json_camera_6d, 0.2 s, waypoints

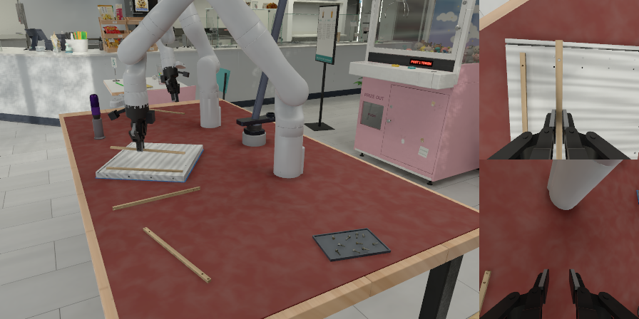R -329 -318 1821, 17 99 2, -23 6 -97, 31. L -340 -54 1227, -4 89 45, 7 -44 89, 8. Camera 489, 0 -93 -36
{"right": {"position": [-0.329, -0.318, 1.821], "rotation": [0.957, -0.158, -0.242, -0.235, 0.063, -0.970], "gripper": 0.031}, "left": {"position": [-0.340, -0.054, 1.227], "rotation": [-0.996, -0.073, 0.045, 0.073, -0.443, 0.893], "gripper": 0.008}}

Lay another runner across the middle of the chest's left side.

{"right": {"position": [-0.330, -0.325, 1.907], "rotation": [0.931, 0.055, -0.362, -0.363, 0.272, -0.891], "gripper": 0.031}, "left": {"position": [-0.336, -0.020, 1.232], "rotation": [-0.995, -0.037, 0.091, 0.098, -0.372, 0.923], "gripper": 0.000}}
